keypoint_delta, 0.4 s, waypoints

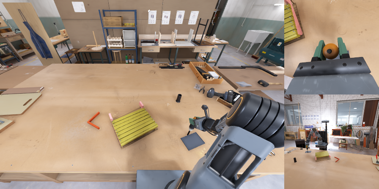R 358 596 429, -24 64 73, 95 0 31, 34. Base. Camera 1532, 0 65 76, 100 0 0

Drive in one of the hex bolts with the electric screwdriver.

R498492507509518487501517484
